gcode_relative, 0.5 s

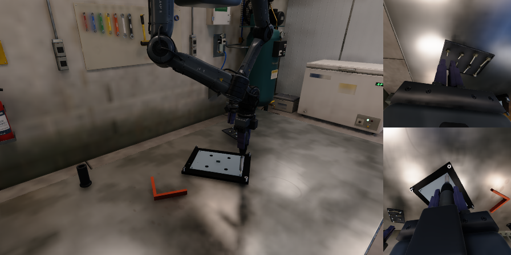R 324 -101 175, 0 0 -100, 22 -98 0, 32. L -49 261 60, -2 -12 -99, 99 -11 -1, 11. Base. Camera 814 -782 608, -70 58 -40, 64 77 -1

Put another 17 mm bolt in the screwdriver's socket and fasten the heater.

T1 G91 G1 X-4.7 Y-0.8 Z-15.3 A0.0 B0.0 C0.0 S21.8
T2 G91 G1 X-0.8 Y-0.5 Z-26.9 A0.0 B0.0 C0.0 S10.8
